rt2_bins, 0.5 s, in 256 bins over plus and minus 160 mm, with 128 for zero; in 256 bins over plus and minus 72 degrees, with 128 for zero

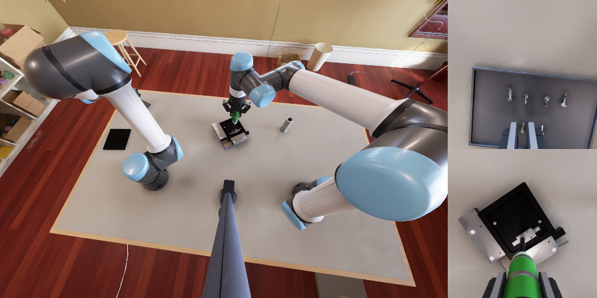R 390 6 227, 2 0 -100, 0 -100 0, 31. L 539 692 54, 0 0 -100, -96 29 0, 8. Camera -100 7 842, 42 5 -91, 12 -99 0

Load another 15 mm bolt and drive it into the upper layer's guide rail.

0 128 128 122 128 128 128 254 128 128 128 128 128 128 230
